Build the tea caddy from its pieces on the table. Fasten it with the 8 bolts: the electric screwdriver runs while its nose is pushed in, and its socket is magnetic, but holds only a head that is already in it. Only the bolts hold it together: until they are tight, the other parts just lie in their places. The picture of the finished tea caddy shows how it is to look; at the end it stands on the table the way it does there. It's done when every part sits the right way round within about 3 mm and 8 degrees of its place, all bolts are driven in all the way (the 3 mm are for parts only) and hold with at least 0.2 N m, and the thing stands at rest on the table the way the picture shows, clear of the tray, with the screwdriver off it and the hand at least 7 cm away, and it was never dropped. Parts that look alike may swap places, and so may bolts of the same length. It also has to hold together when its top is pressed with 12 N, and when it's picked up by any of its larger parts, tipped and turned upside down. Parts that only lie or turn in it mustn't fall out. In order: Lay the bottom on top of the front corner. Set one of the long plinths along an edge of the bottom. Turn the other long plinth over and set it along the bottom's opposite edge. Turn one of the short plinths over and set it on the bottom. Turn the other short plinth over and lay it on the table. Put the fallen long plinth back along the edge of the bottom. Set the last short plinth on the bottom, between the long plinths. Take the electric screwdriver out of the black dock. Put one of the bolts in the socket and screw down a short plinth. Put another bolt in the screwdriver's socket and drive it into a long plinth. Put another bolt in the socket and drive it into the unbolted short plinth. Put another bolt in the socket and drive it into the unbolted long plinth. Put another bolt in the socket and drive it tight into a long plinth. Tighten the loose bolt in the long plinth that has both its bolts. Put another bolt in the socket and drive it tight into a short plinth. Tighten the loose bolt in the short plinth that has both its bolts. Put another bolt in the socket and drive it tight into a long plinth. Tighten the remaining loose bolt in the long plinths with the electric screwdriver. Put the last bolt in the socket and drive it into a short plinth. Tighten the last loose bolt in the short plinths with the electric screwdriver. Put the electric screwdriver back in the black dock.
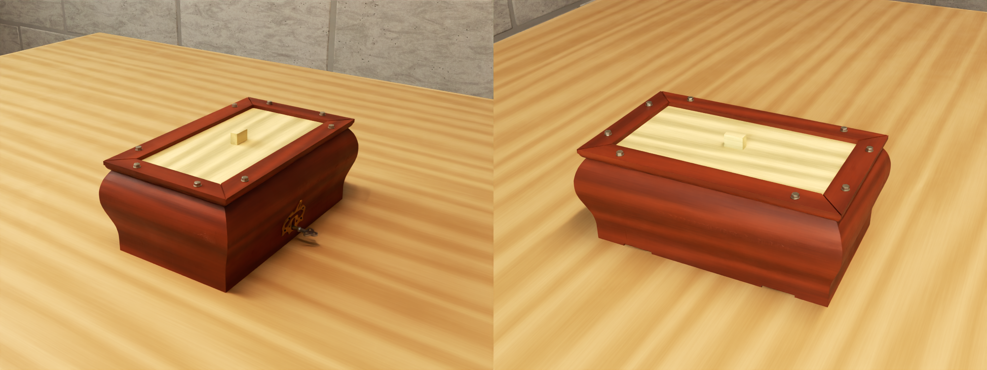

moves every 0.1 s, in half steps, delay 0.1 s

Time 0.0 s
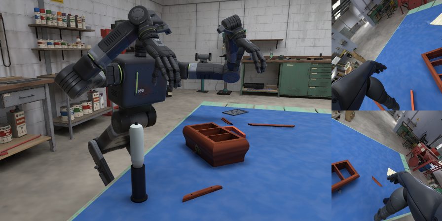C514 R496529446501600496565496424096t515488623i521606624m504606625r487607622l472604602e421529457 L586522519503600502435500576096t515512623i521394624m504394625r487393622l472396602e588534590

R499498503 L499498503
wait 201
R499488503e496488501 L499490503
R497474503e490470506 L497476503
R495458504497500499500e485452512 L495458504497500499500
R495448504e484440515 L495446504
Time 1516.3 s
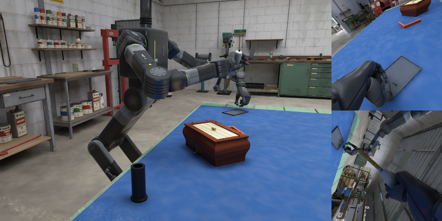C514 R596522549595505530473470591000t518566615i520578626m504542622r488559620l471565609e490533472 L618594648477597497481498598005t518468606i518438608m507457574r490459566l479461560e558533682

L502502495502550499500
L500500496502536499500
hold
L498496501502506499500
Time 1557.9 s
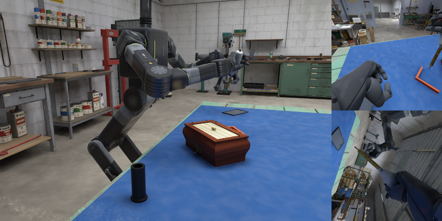C514 R597523548595506531472471592000t518567615i521578626m504543623r488559620l472566608e490532470 L591550607481583448407501536002t517466607i518441608m506457574r490460566l479461559e531542698

B492461500
B489450499
B488443499
B488441500
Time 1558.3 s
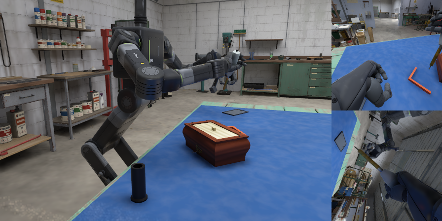C514 R586523532595506530473471592000t518567615i521578626m504542622r488559620l472566608e478532453 L581550590481584449407501536002t517466607i518441608m506457574r490460566l479461559e521543680

B488445500
B489451500
B492462500
Rm501493496 L502500506500500500500 B495475500
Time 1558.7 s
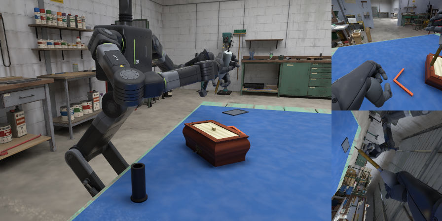C514 R573522512595506530472470591000t518567615i521578626m504542622r488559620l472566608e467532435 L568550570481584449407501536002t517466607i518441608m506457574r490460566l479461559e509542662

B498489500
R505498509
Rm501494497
hold
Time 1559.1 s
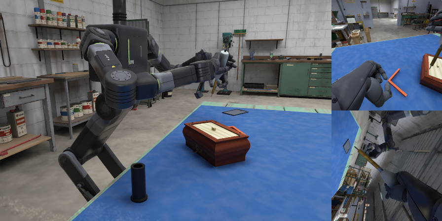C514 R571522509595506531472471592000t518567615i521578626m505542622r488559620l472566608e466531433 L566550567481584449407501536002t517466607i518441608m506457574r490460566l479461559e507542660

Rt501519488
Rm501492496
Rm501493496
Rt502521486m501494497
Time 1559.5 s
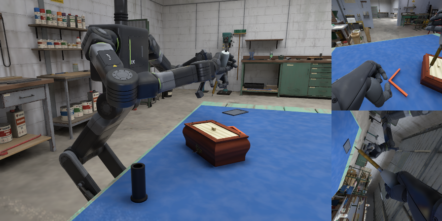C514 R571522509595506530473471592000t517564617i521578626m504542622r488559620l472566608e466532432 L566550567481584449407501536002t517466607i518441608m506457574r490460566l479461559e507542660

Rt502522485
hold
hold
hold
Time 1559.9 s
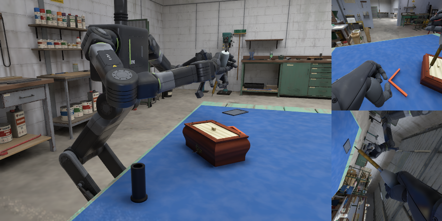C514 R571522509595506530473471592000t518565616i521578626m504542622r488559620l472566608e466532432 L566550567481584449407501536002t517466607i518441608m506457574r490460566l479461559e507542660

Rt502520487
hold
hold
Rt502521486
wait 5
Rl499500500
hold
hold
R495498493498500501500 L496498495
R492500484496502501500l501499500 L495500487
R487502466492504501500 L490506469
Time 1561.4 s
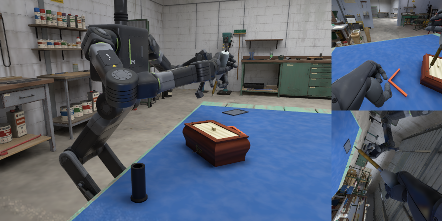C514 R571523508595507530473472592000t518565616i521578626m504542622r488559620l471566608e465531432 L566550566481584449407501536002t517466607i518441608m506457574r490460566l479461559e508543659

R481504445487506499500 L483510451502500499500
R476506426484508498500 L476516432
R469508413480510497500 L472522416503500497500
R466512406478510498500 L469526407
